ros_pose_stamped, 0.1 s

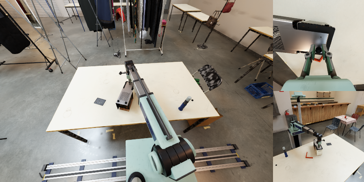R 723 171 945, 0 1 -100, 99 -17 0, 21. Base. Camera 30 163 1658, 62 -5 -78, -9 -100 0
pose: {position: {x: 0.7226, y: 0.1711, z: 0.9448}, orientation: {x: -0.765, y: -0.644, z: -0.001, w: 0.003}}
gripper: {position: 0.0208}
base: {forward: 0.0000, left: 0.0000, turn_left: 0.000}

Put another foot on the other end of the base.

pose: {position: {x: 0.7221, y: 0.1661, z: 0.9528}, orientation: {x: -0.756, y: -0.637, z: -0.115, w: 0.098}}
gripper: {position: 0.0149}
